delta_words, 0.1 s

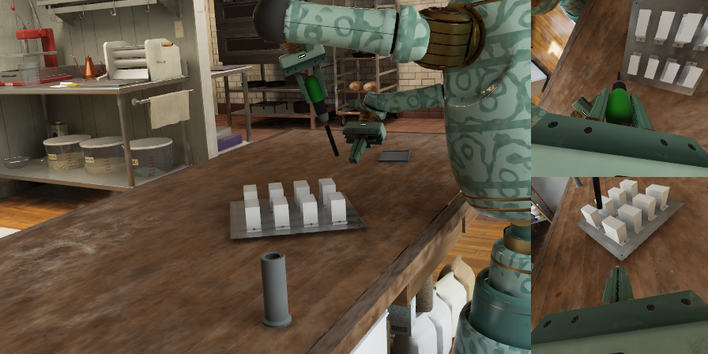R 221 390 1662, -43 58 -69, -85 1 53, 2. L 113 190 1530, 29 96 4, -96 28 2, 34. Base. Camera 476, -2 25 97, 100 7 0

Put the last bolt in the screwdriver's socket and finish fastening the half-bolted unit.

R left 14 down 4 near 10 tipnear 2 cw 3 tipleft 2 close 2 L right 8 down 2 away 9 ccw 9 tipright 2 close 33
